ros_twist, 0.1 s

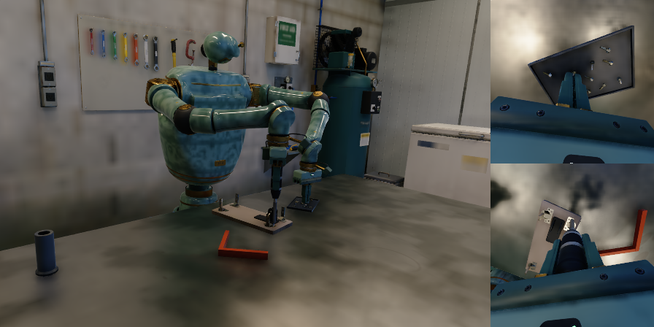R 619 -148 154, 0 0 -100, 71 -71 0, 33. L 498 162 15, 0 0 -100, -11 -99 0, 2. Base. Camera 1353 -945 447, -72 66 -21, 67 75 4

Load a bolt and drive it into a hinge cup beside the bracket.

right_twist: {linear: {x: -0.001, y: -0.003, z: -0.009}, angular: {x: 0.00, y: 0.00, z: 0.00}}
right_gripper: {position: 0.000}
left_twist: {linear: {x: 0.000, y: 0.000, z: 0.000}, angular: {x: 0.00, y: 0.00, z: 0.00}}
left_gripper: {position: 0.000}
cmd_vel: {linear: {x: 0.000, y: 0.000}, angular: {z: 0.00}}
